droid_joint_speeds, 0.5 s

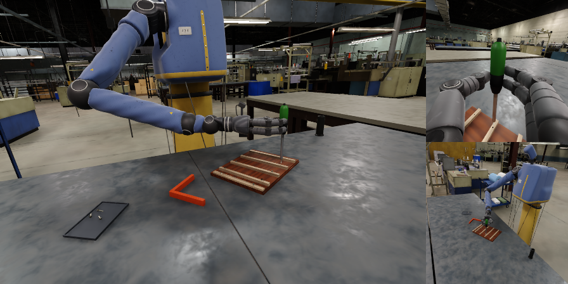R joints 43 35 -88 102 19 2 137, 726 156 189, 49 87 0, 87 -49 1, 23, tips 0 -23 176, 15 22 178, -15 22 178. Torso joints 839. Base. Camera 1343 -292 374, -91 27 -31, 30 95 -6

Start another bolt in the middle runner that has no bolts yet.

[-0.02, 0.00, 0.00, -0.01, 0.01, 0.01, -0.01, 0.95, 0.000, 0.000, 0.000, 0.000, 0.000, 0.000, 0.000, 0.000, 0.000, 0.000, 0.000, 0.000, 0.000]
